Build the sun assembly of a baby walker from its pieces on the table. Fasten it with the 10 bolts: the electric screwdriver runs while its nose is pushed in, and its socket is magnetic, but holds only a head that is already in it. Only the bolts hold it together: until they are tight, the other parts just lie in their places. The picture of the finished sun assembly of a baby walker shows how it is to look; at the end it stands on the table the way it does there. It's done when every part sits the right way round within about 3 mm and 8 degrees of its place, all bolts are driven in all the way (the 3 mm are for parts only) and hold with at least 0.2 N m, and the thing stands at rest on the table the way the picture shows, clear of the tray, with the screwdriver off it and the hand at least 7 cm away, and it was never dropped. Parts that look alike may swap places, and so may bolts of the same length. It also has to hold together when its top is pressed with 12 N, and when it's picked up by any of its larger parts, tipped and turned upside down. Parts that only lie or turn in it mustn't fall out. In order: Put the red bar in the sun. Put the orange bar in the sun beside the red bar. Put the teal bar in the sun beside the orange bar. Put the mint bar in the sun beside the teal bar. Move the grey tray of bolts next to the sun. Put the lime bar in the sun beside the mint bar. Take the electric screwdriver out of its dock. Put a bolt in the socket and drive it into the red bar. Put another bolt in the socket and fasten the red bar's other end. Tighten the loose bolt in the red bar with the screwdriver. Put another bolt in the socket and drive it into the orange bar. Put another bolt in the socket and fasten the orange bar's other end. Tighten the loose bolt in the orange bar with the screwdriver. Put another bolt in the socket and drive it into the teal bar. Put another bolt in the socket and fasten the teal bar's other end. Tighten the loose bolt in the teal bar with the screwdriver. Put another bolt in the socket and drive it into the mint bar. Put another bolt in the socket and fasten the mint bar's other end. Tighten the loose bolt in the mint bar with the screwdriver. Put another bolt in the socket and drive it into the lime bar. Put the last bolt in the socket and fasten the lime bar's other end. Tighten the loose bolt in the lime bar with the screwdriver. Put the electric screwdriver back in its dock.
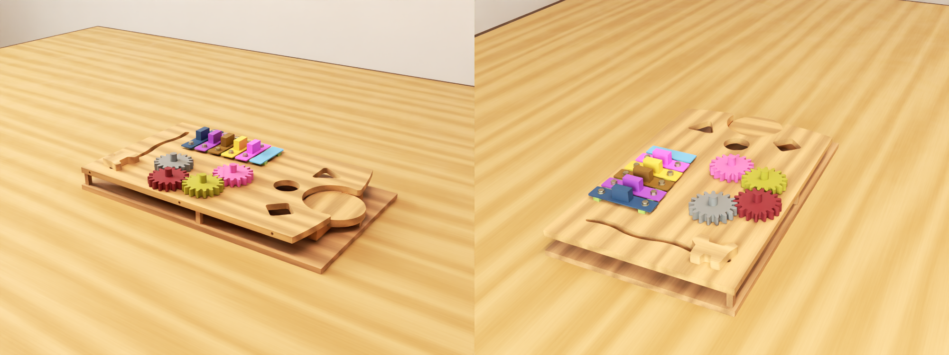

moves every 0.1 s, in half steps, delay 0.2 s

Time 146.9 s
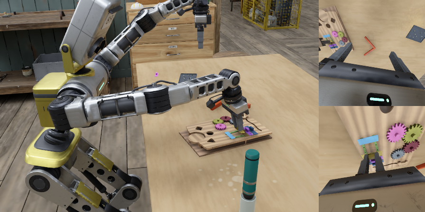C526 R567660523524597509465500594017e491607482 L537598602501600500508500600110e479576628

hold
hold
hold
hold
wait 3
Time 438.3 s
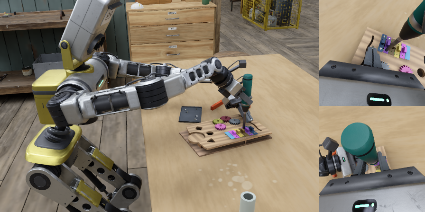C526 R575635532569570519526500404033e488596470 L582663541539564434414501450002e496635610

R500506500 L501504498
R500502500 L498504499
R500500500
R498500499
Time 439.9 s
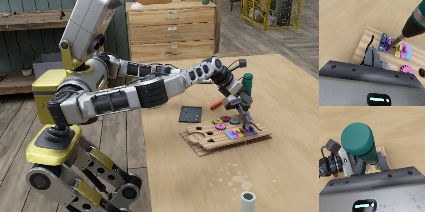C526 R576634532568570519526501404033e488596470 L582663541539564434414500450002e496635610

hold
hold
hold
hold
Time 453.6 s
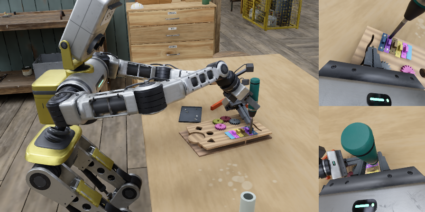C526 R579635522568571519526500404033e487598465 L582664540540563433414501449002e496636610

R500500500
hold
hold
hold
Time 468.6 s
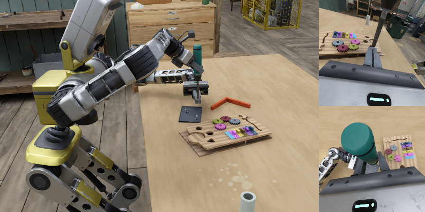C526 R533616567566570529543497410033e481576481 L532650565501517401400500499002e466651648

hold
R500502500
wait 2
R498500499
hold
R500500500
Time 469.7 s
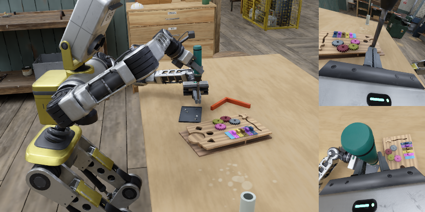C526 R533616567566569529543497410033e481576481 L532650565501517402400500499002e466651648

R500512500
R500514500
R500514500
hold
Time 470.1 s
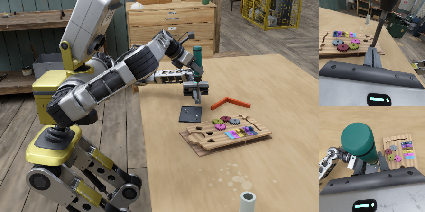C526 R533617567566569529543497410033e481577481 L532650565501518402400500499002e466651648

R501506498
R500500500
R502496501
R502494501
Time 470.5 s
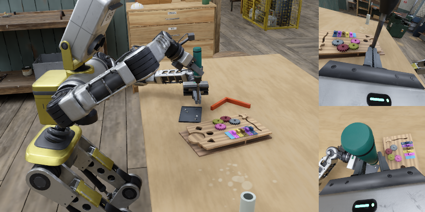C526 R533617566566569529543497410033e481577480 L532650565501517402400500499002e466651648

R502494501
hold
hold
hold
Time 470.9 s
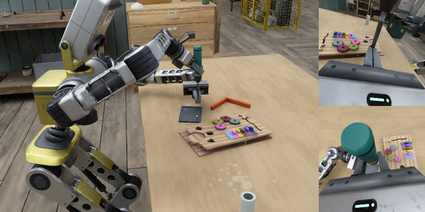C526 R534616567566570528542497410033e481577481 L532649565501517401400500499001e466651648

hold
hold
hold
hold
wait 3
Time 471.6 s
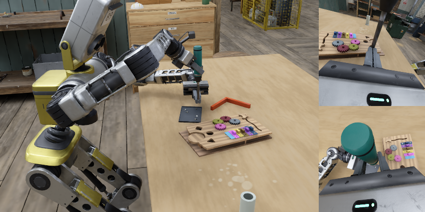C526 R534616567566570528543497410033e481577481 L532649565501517401400500499001e466651648

hold
hold
hold
hold
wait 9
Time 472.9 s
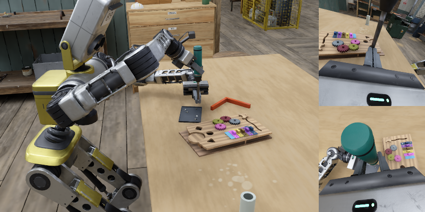C526 R534616567566570528543497410033e481577481 L532649565501517401400500499001e466651648

hold
hold
hold
hold
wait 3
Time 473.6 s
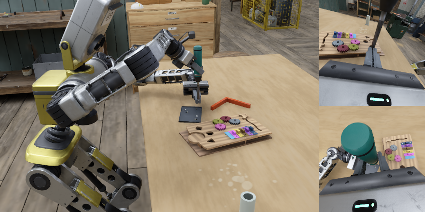C526 R534616567566570528543497410033e481577481 L532649565501517401400500499001e466651648

hold
hold
hold
hold
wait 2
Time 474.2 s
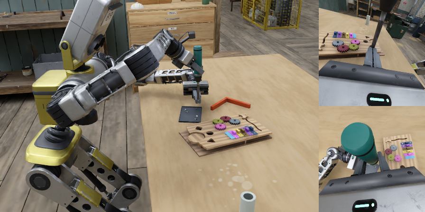C526 R534616567566570528543497410033e481577481 L532649565501517401400500499001e466651648

hold
hold
hold
hold
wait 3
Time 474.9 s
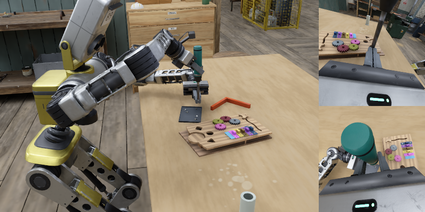C526 R534616567566570528543497410033e481577481 L532649565501517401400500499001e466651648

hold
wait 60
L498502499500500500514
hold
L500500500
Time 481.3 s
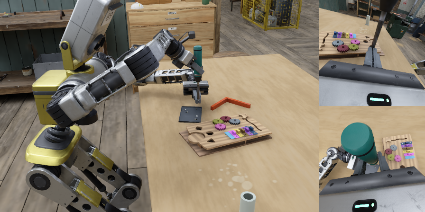C526 R534616567566570528543497410033e481577481 L532649565501517401400500499001e466651648

hold
hold
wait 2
R497490500
R497480500
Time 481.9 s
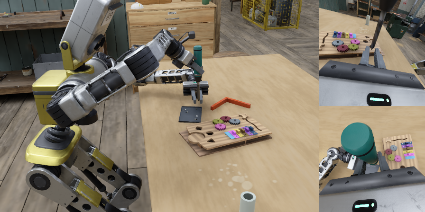C526 R534616567566570529543497410033e481577481 L532650565501517401400500499015e466651648

R504470495 L499498513502500501500
R511468488 L500498524505500504500
R521474473502500501500 L499500523514498512500
R533486460 L498504511522494517500
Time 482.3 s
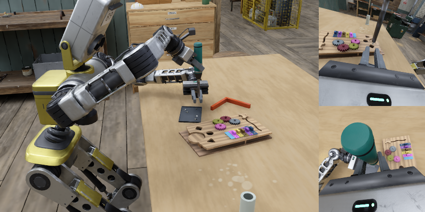C526 R535611566566570529543497410033e480575480 L532649567501518402400499499015e466650649

R542494449 L499508507527492521500
R545500449 L499510507528492522500
R546504447 L499510507528492522500
R546508447502500501500 L498510506527492521500
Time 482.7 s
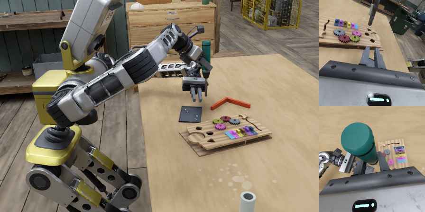C526 R543610556565570529543498410033e481578473 L532651570502537407402484492015e467643652

R546510447 L496510505527490521500
R546512450 L496510505528488519494
R545514452 L497512503528488519500
R545516449 L497514503528486519500
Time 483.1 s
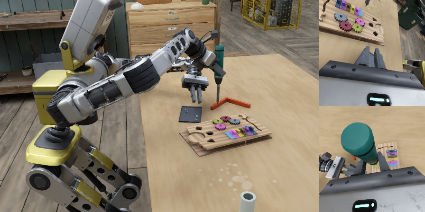C526 R554612544565570530543499410033e482583466 L531653571501555417406472480013e469638652

R545520449 L497514503527484518500
R543520450 L496512505528484517500
R541522453502502501500 L495514503528484517500
R540522455 L496514502527482515500
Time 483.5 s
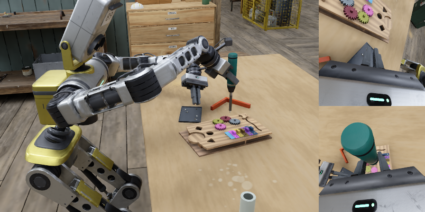C526 R564617533565570530543499410033e483588462 L531656572501572430414465462008e473633651

R534524461 L497514503528482514500
R529524464 L496514505528482514500
R522524472 L496514505529480512500
R516526479 L497514503528480511500
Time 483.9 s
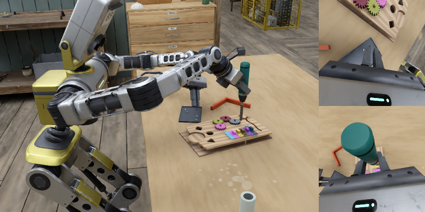C526 R572623524564571530542500409033e484594459 L530659572501585447425465444008e477630648

R509526489 L497512503526480510500
R504524495502500501500 L499512504527478508500
R501518498 L497512503527478508500
R501510498 L496510505527478508500
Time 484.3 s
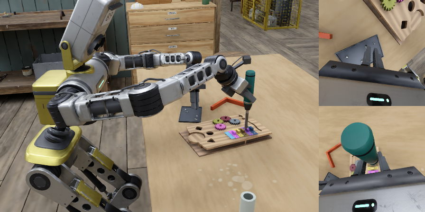C526 R574629521564571530542500409033e484597458 L530663573501595468440475424008e482628644

R500506500e498496499 L498510506529478507500
L498510506529478504500
R499500502 L499510504527478502500
L500508506526478501500
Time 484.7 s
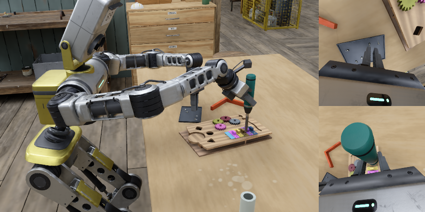C526 R575631521564571530542500409033e484597458 L529665574501599489455491411008e486625638

R500500500 L500510503518486500500
L499514502507494501500
L499514502
L500510500
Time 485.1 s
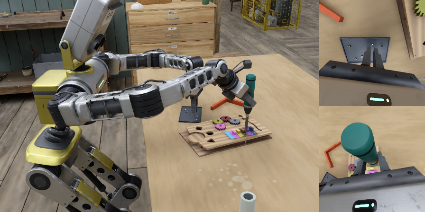C526 R575631521564571530542500409033e485597458 L529667575500600500463500407008e489624634

hold
L500502500
L500502500
hold
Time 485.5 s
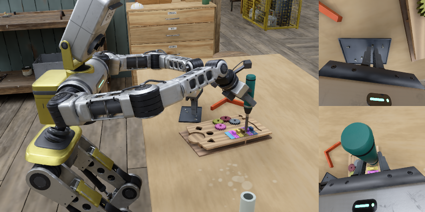C526 R575631521564571530542500409033e485597458 L529669575500600500463500407008e489625634

hold
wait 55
R498500499 L499504502500502500500
R498504499 L499510502500504500500
L499510502
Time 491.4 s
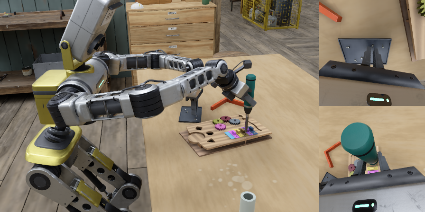C526 R575631521564571530542500409033e484597458 L529669575500600500462500407008e489625635

R500502500 L500508500
L500508500
R500500500 L500506500
L500504500
